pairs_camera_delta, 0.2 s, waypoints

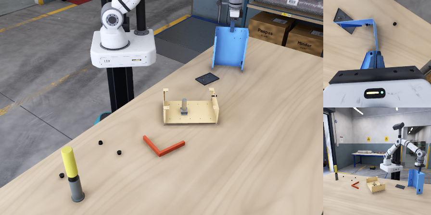R 391 -433 1821, 0 80 60, 16 -59 79, 0. Base. Camera 978, 0 -80 -60

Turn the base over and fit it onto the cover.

position x=-1 y=-9 z=-8 rotation rx=+0.5 ry=+0.7 rz=-0.1 grip=-1 | base forward=+0 left=+0 turn_left=+0.0
